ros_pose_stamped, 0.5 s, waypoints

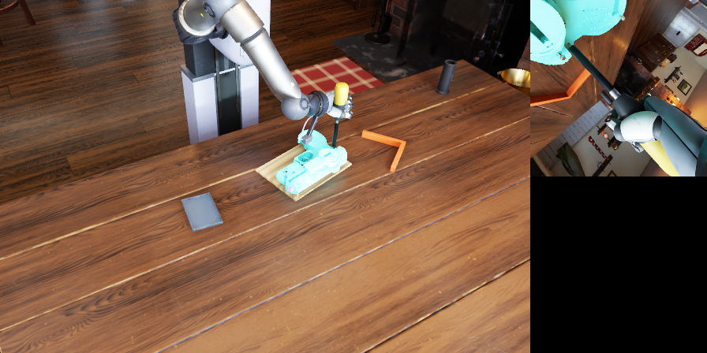R 483 110 175, 56 80 -22, -83 54 -17, 0, tips 31 50 88, 16 28 67, 5 27 66, -7 23 62. Base. Camera 1259 -653 884, -63 39 -67, 52 85 1
pose: {position: {x: 0.4834, y: 0.1098, z: 0.1748}, orientation: {x: -0.418, y: 0.659, z: 0.237, w: 0.578}}
gripper: {position: 0.0000}
thumb: {thumb_x: 0.0307, thumb_y: 0.0501, thumb_z: 0.0881}
index: {index_x: 0.0163, index_y: 0.0276, index_z: 0.0675}
middle: {middle_x: 0.0046, middle_y: 0.0269, middle_z: 0.0659}
ring: {ring_x: -0.0073, ring_y: 0.0233, ring_z: 0.0621}
base: {forward: 0.0000, left: 0.0000, turn_left: 0.000}

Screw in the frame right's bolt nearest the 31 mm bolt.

pose: {position: {x: 0.4834, y: 0.1098, z: 0.1688}, orientation: {x: -0.418, y: 0.660, z: 0.237, w: 0.578}}
thumb: {thumb_x: 0.0283, thumb_y: 0.0612, thumb_z: 0.0817}
index: {index_x: 0.0171, index_y: 0.0368, index_z: 0.0416}
middle: {middle_x: 0.0046, middle_y: 0.0354, middle_z: 0.0415}
ring: {ring_x: -0.0078, ring_y: 0.0356, ring_z: 0.0378}
base: {forward: 0.0001, left: -0.0006, turn_left: 0.000}
